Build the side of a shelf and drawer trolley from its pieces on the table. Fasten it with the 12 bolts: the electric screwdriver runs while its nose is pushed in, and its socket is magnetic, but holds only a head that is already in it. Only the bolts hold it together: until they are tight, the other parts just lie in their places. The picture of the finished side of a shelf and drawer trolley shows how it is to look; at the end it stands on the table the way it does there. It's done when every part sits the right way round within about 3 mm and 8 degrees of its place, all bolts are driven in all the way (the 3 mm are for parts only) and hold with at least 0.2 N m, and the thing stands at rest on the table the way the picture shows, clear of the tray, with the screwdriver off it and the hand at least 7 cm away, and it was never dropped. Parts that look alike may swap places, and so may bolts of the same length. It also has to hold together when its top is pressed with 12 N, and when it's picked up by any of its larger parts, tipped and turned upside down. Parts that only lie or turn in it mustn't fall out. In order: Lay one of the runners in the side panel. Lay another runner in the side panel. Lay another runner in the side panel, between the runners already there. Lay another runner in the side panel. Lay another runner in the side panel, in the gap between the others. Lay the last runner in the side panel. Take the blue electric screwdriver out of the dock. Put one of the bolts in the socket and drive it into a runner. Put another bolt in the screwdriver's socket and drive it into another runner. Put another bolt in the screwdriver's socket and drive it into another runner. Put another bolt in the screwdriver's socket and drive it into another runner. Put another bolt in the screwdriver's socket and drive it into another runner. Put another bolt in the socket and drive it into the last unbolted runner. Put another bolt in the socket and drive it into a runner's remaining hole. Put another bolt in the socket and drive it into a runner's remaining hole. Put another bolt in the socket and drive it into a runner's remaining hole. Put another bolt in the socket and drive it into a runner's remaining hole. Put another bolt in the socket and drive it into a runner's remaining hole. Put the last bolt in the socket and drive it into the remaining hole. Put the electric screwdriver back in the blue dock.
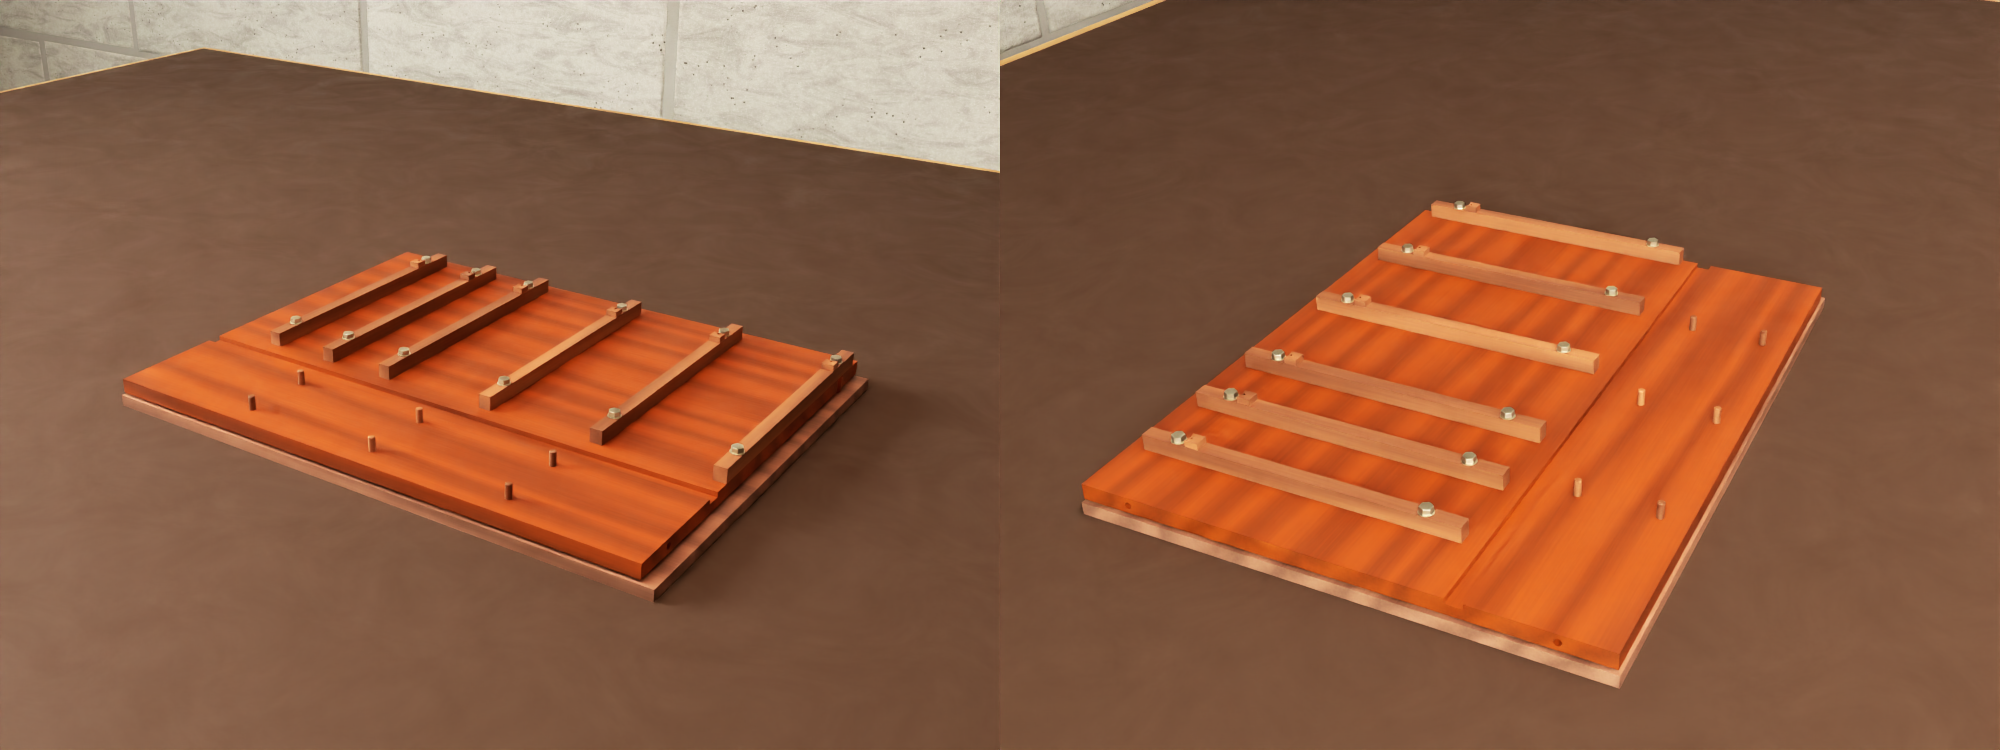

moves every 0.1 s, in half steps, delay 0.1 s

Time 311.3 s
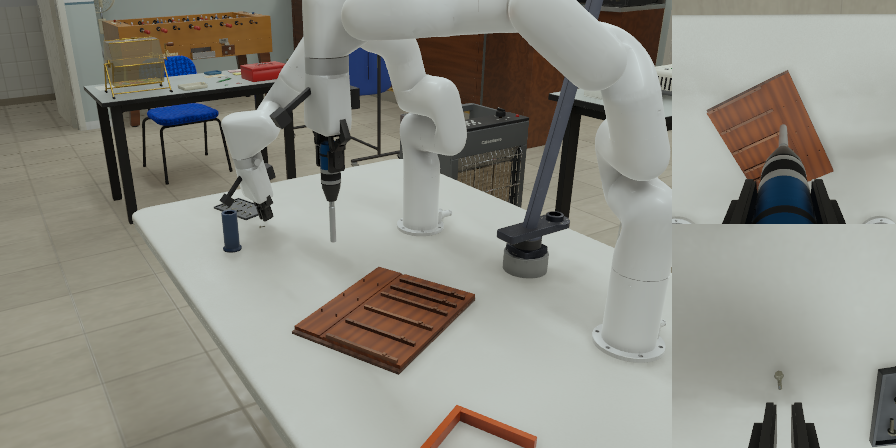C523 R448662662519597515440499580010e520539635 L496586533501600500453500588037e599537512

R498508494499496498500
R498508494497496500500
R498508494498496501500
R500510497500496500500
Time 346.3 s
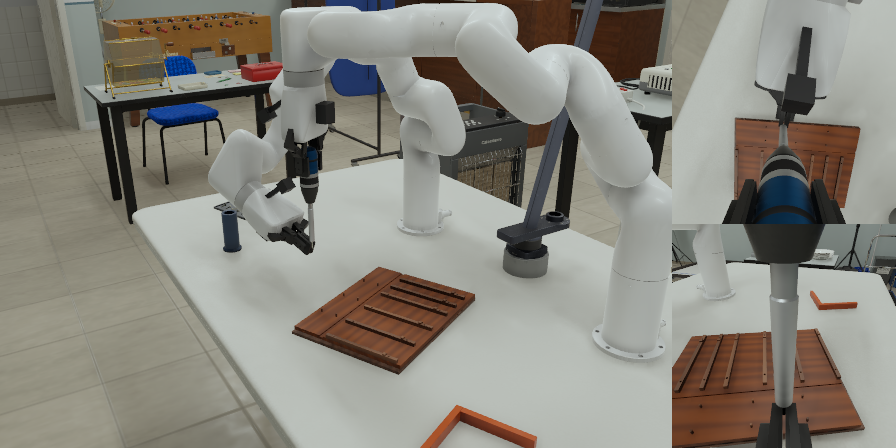C523 R482637555569538438433500425002e514546626 L485594552500600501558499582037e584548516

hold
L500496503500500500500
hold
hold
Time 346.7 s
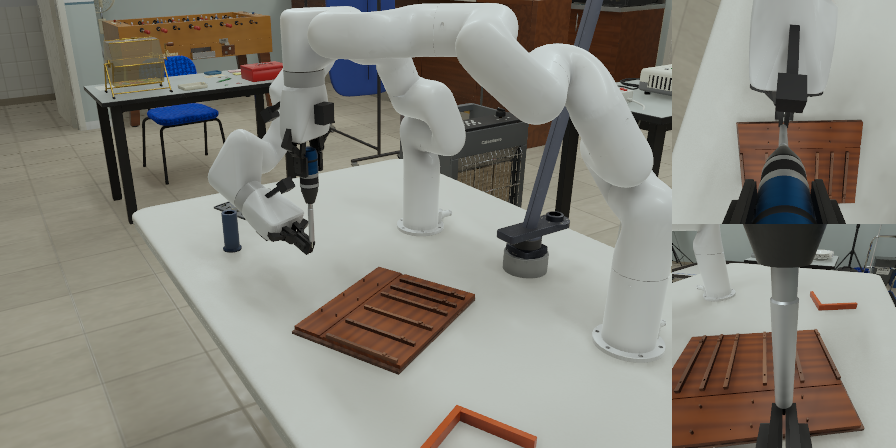C523 R482637555569538438433500425002e514546626 L485594552500600501560499580037e583548516

L500496500
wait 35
L500498500
hold
hold
hold
hold
hold
hold
hold
hold
R502502499498500501514
R502502499498500501504
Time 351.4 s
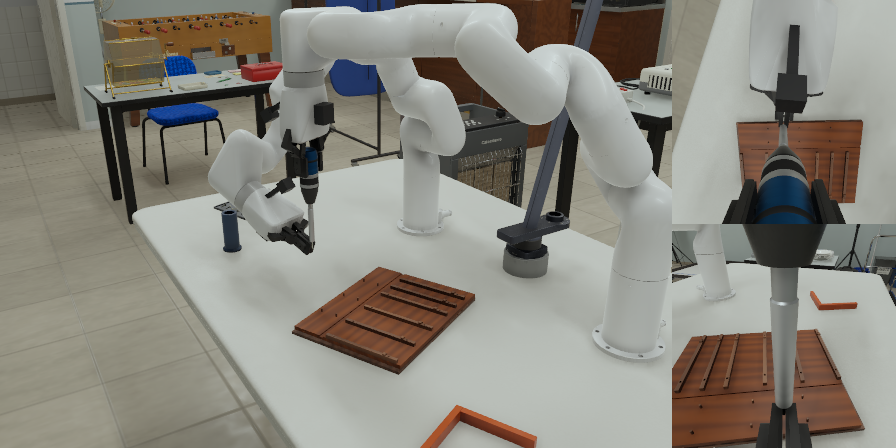C523 R482637555569538438433500425002e514546626 L485594553501600501560499580037e583548517

R500500500500500500500
hold
hold
R500500500
hold
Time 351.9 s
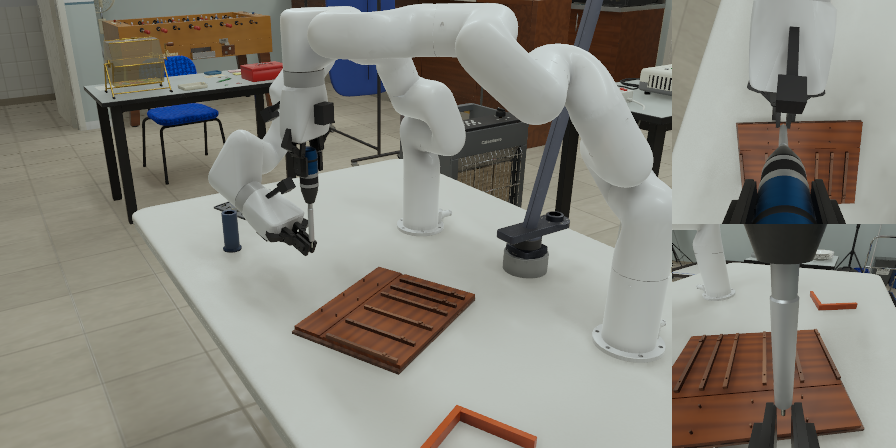C523 R482637555569538438433499425010e514546626 L485594553500600501560499580037e583548516

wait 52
R495498504
R480492517
R465482533503500500500
R457474554511504498500
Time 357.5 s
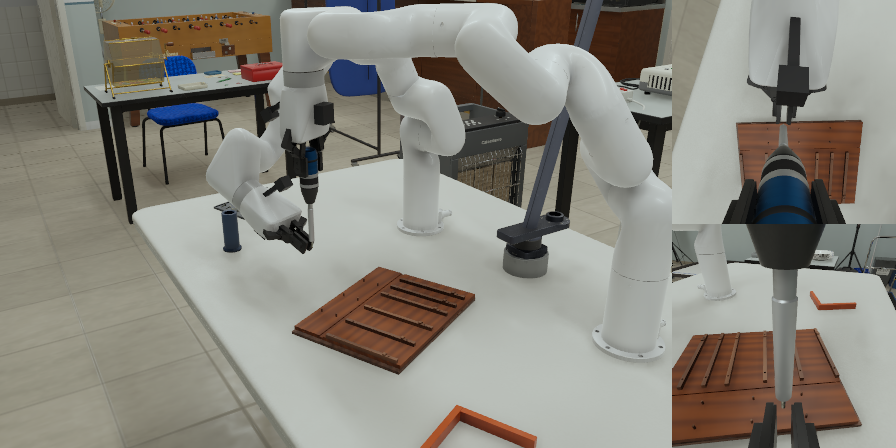C523 R479636557569538438433500425010e514546626 L485594553500600501560499580037e583548516

R462468566521506497500 L502498499500496500500
R464470580531510496500 L502500496500482500500
R468472582536510495500 L502502490500466500500
R471474582539512495500 L504504483500448500500
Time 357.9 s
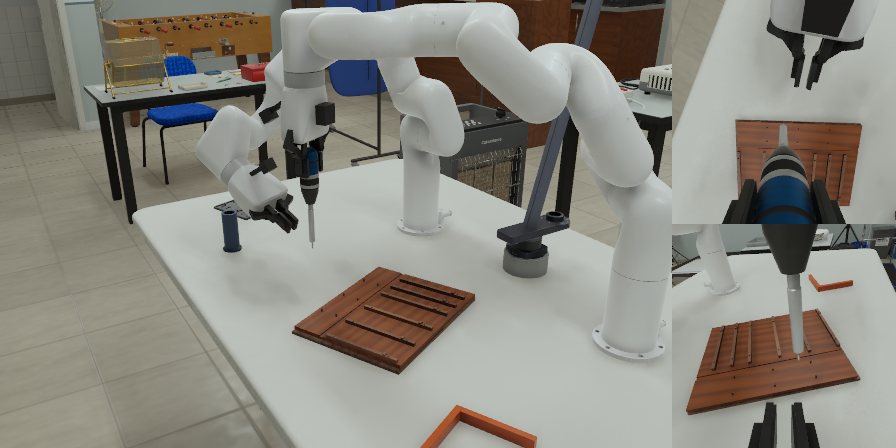C523 R471629574566548443429516432010e516542632 L485595552500600501550499587037e584547516

R468472582539514495500 L506504479500434500500
R468472579538514498500 L506504476500428500500
R471476579538514498500 L507508478500428497500
R471478579538516498500 L510510472499430498500
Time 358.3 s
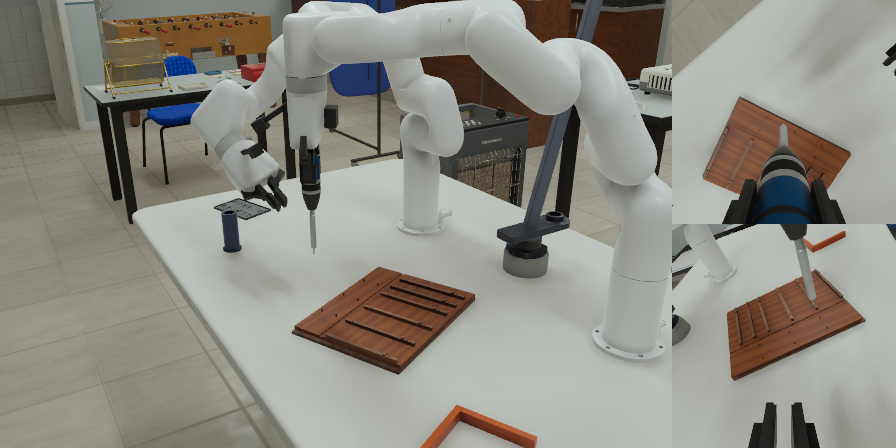C523 R464624591562562451423535447010e520539637 L486596547501600501501499600037e587545515

R468482584538518498500 L514512464500432500500
R469478583537518499500e511492506 L515512447500442500500
R474478582535518501500 L517516432500454500500
R472486583535520501500 L522524419500470500500
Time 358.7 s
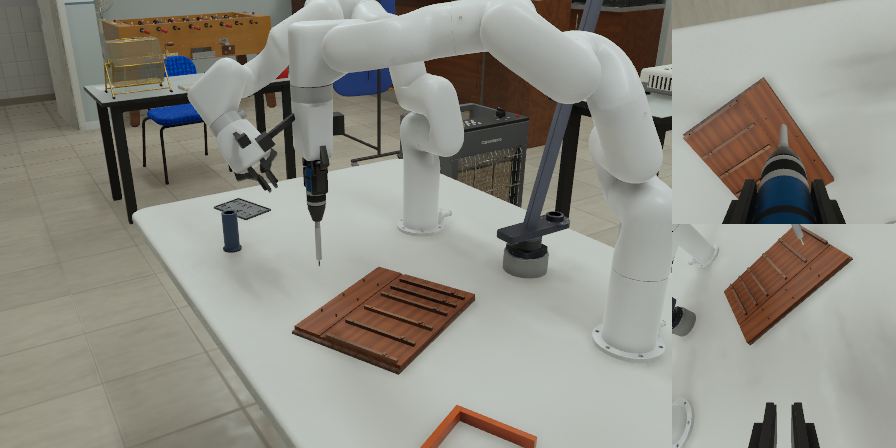C523 R459620607557572460418546467010e521538639 L489599538500600501463499593037e592541514

R466494586537522502500 L527528415500484500500
R468504584537522502500 L526532408
R468508584534522505500 L521532415
R468516587535524506500 L518542433
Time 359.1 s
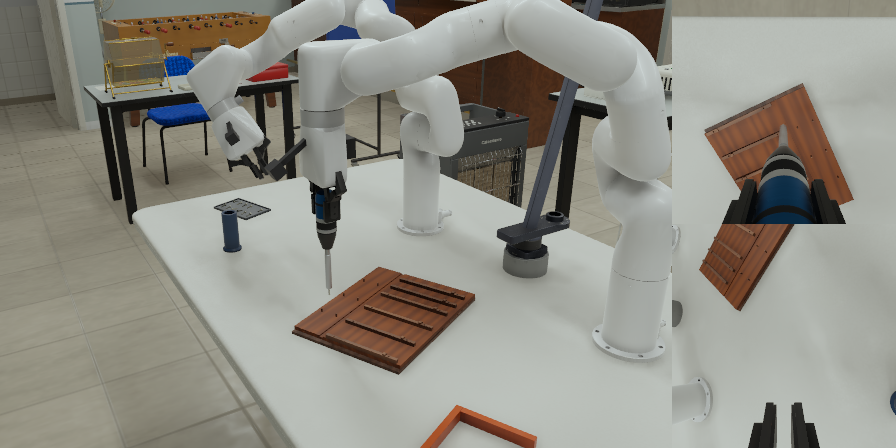C523 R452620627549583473413550497010e522537641 L494607518500600501453499588037e601536508

R466520586535526506500 L516554449
R469524580534526508500 L510552478
R469528583532526509500 L502534496
R471530585531526510500 L498516504
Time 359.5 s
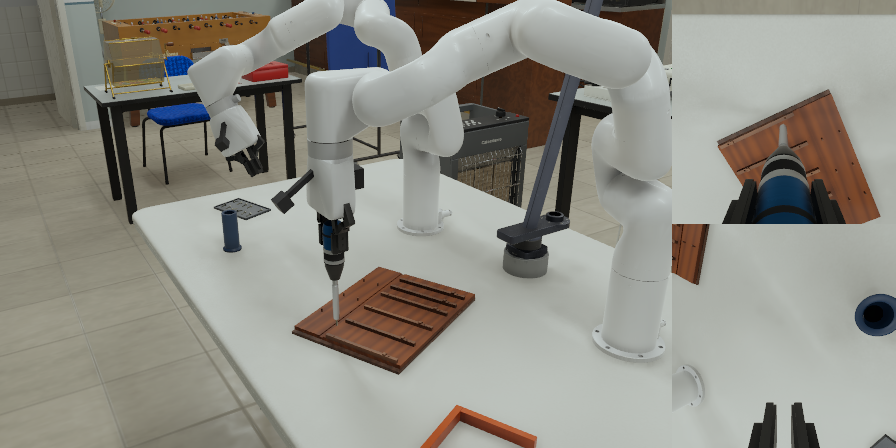C523 R444624646540591485413542526010e521538642 L496617512500600501453499588037e602536507

R477534579529526509500e492506491
R471536582529526512500 L500496500
R468540582530526513500 L500496500
R471542579528526513500
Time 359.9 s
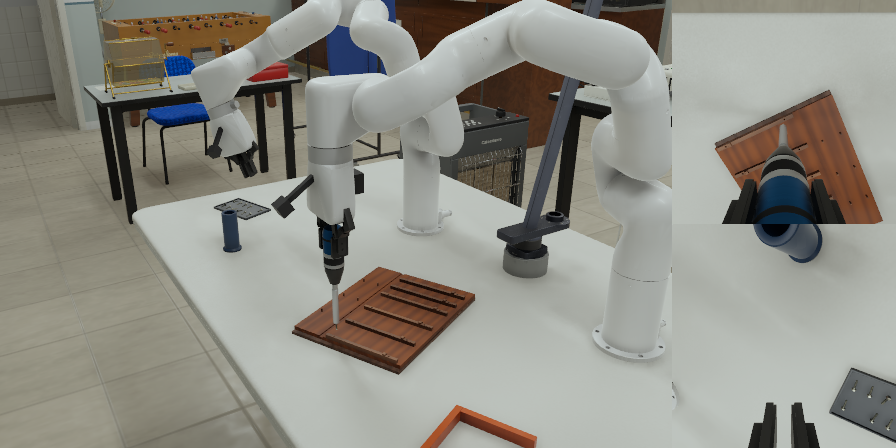C523 R439631661533594496418531548010e518539640 L496618512500600501453499588037e601536507

R471540582527528516500
R471538582527528516500
R471540576525526516500
R474556568520520514500e466526485
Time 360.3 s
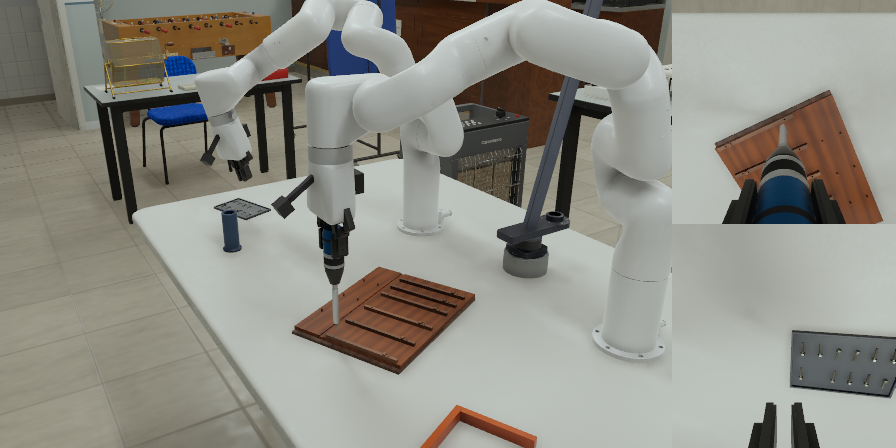C523 R432640681523597511429509570010e512543639 L496618512500600501453499588037e601536507

R479570558515516511500
R484584533508508506500
R487584522504504505500
R492570509
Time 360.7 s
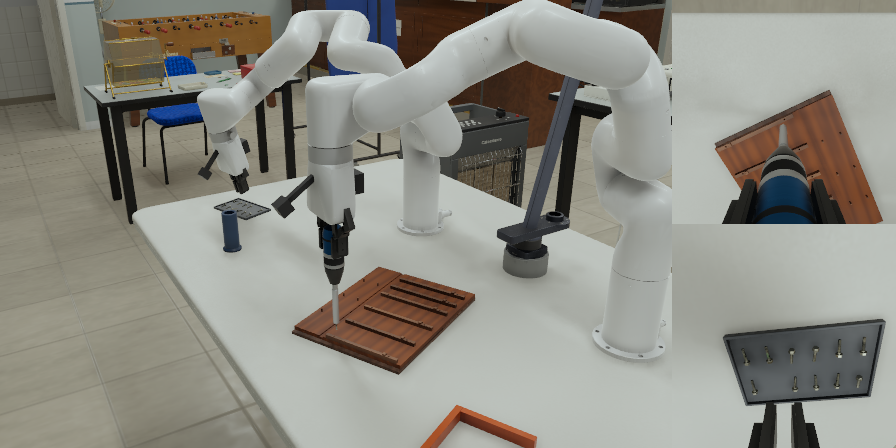C523 R429656690519597516435500576010e503551637 L496618512500600501453499588037e601536507

R497544505
R498520501
hold
hold
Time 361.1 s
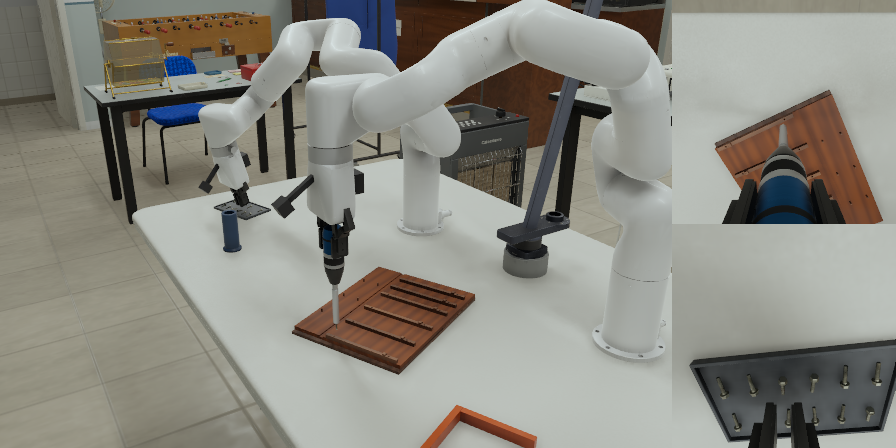C523 R428662691519597516435500576010e501553637 L496618512500600501453499588037e601536507

hold
R500500500
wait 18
L496504498
L492510497503500500500
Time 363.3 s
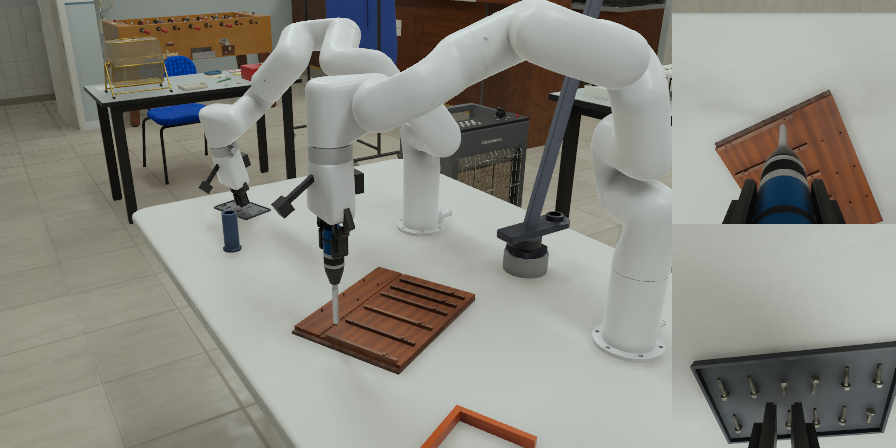C523 R428662691519597516435500576010e501553637 L496618512500600501453499588037e601536507

L493512495
L497508497
L498506501
L501506502
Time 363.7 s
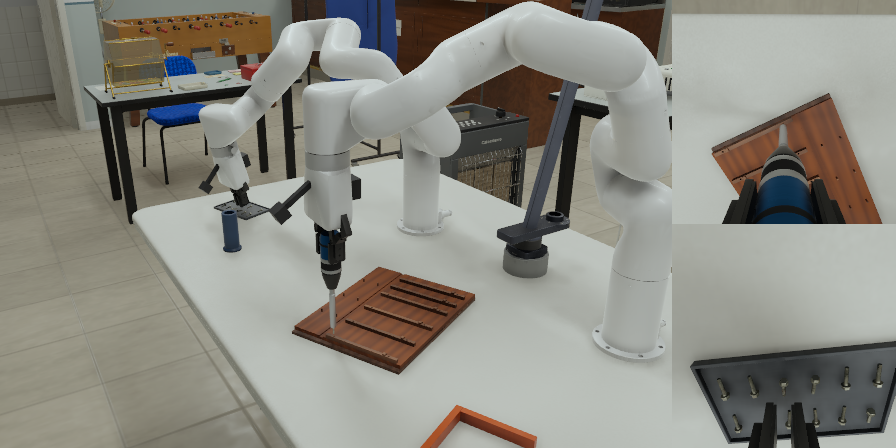C523 R428662691519597516435500576010e501553637 L495620511500600502453498588037e600536507

hold
hold
hold
hold
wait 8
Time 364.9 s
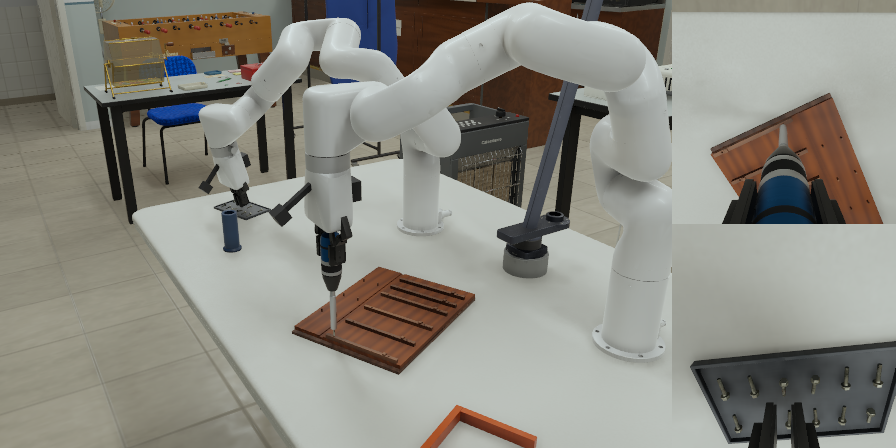C523 R428662691519597516435500576010e501553637 L495621511500600502453498588037e600537507

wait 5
L500500500
L500502500
L500504500
hold
L500500500
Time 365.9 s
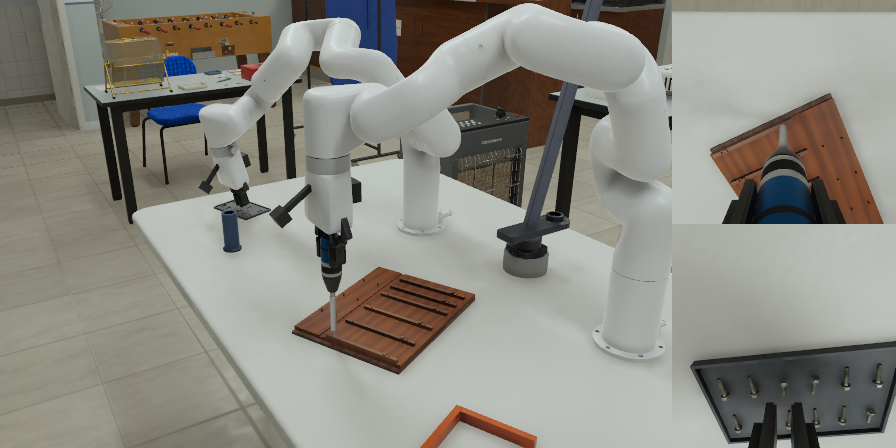C523 R428662691519597516435500576010e501553637 L495622511500600502453498588037e599537507

L500500500
L500502500
L500504500
L500504500
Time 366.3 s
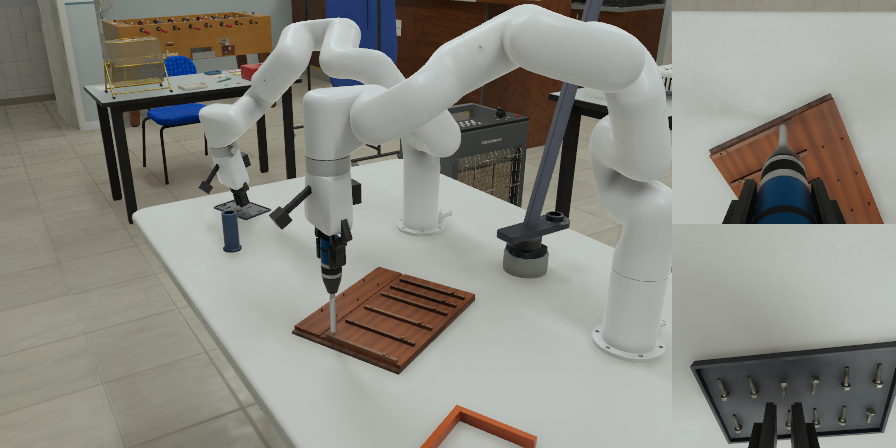C523 R428662691519597516435500576010e501553637 L495622511500600502453498588037e599537507

L500502500
L500502500
hold
L500502500
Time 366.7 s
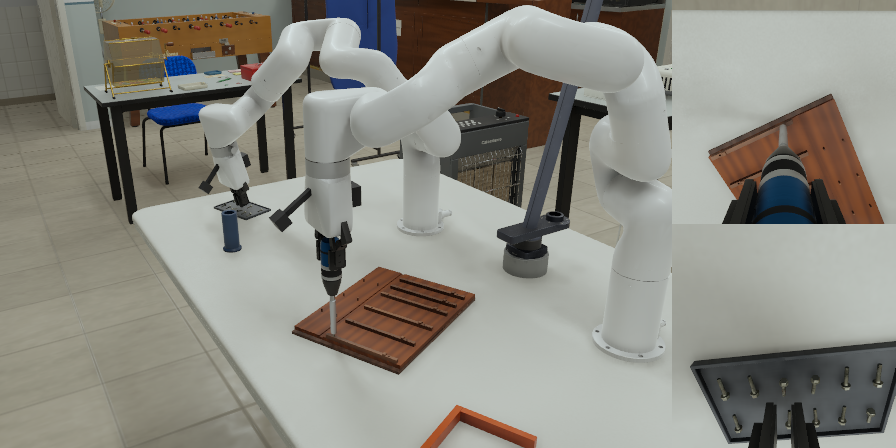C523 R428662691519597516435500576010e501553637 L495623511500600502453498588037e599537507

L500498500
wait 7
L500498497503500500500
L502500496
L503500497
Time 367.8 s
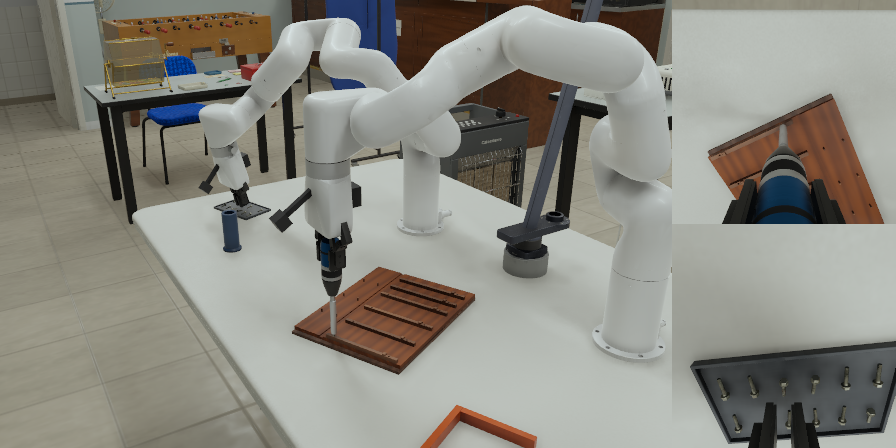C523 R428662691519597516435500576010e501553637 L495624511500600503453498588037e599537507

L503504500
L503506500
L504508499
L506512500
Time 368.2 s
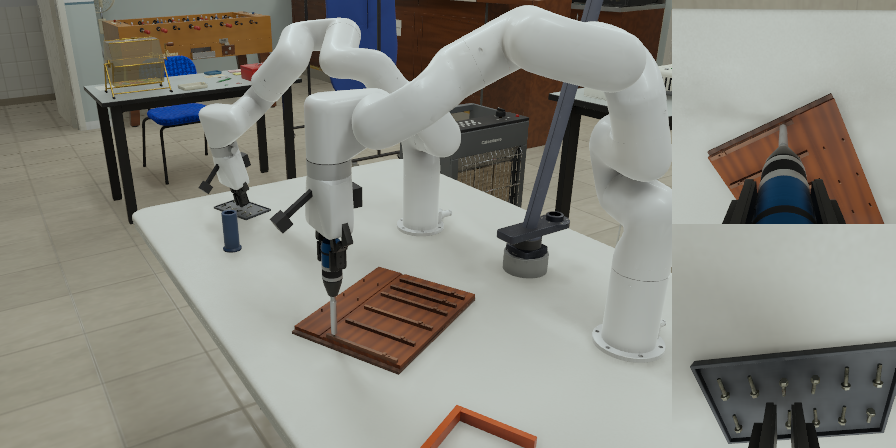C523 R428662691519597516435500576010e501553637 L495624511500600503453497588037e600537507

L506514500
L506514500
L506514500
hold
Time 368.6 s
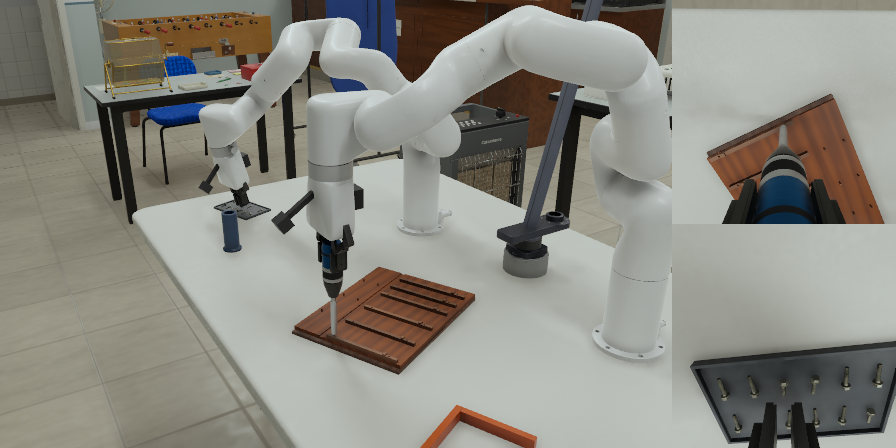C523 R428662691519597516435500576010e501553637 L496624511499600503453497588037e600536507

hold
hold
hold
hold
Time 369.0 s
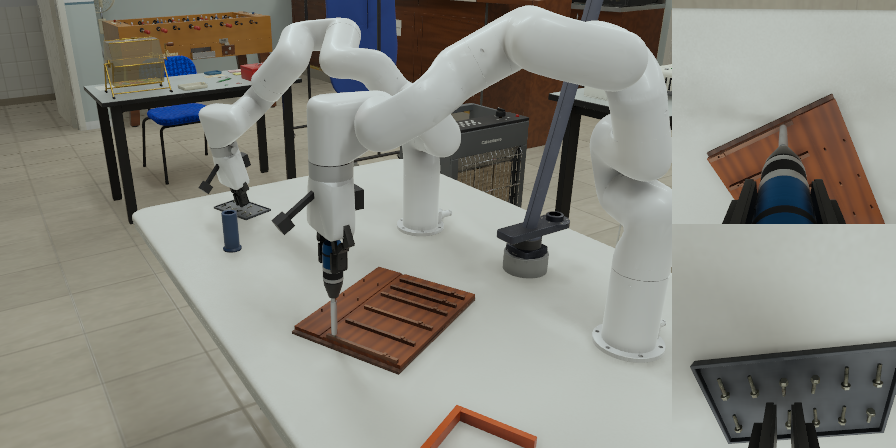C523 R428662691519597516435500576010e501553637 L496624511499600503453497588037e600536507

hold
hold
L506514500
hold
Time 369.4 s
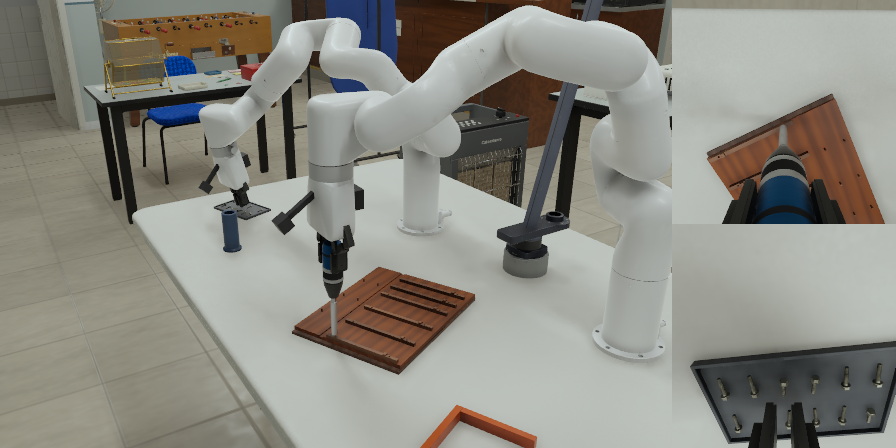C523 R428662691519597516435500576010e501553637 L496624511499600503453497588037e600536507

hold
hold
hold
hold
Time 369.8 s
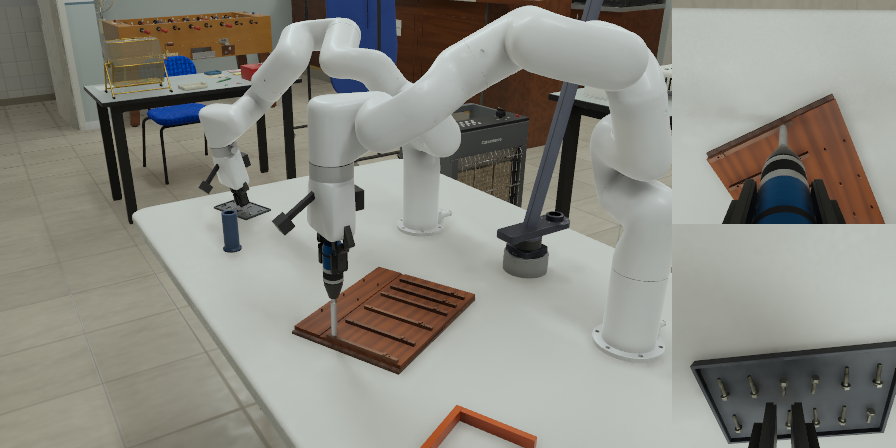C523 R428662691519597516435500576010e501553637 L496625511499600503453497588037e600536507

hold
hold
hold
hold
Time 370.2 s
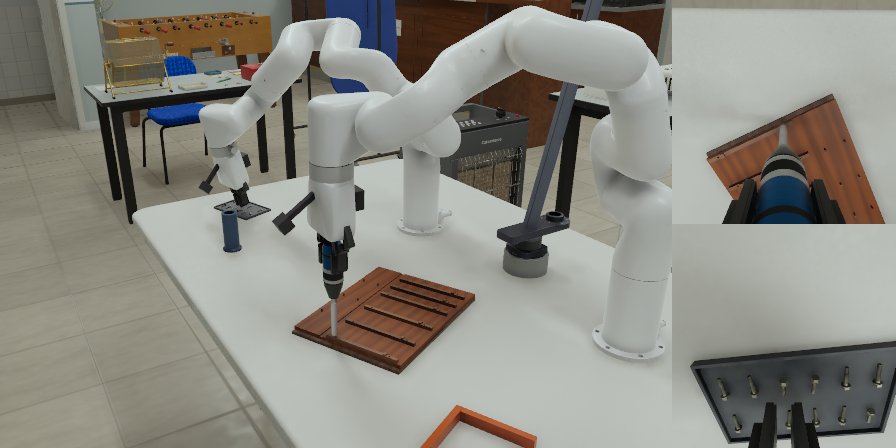C523 R428662691519597516435500576010e501553637 L496625511499600503453497588037e600536507

L503512500
L503514500
hold
L506514500
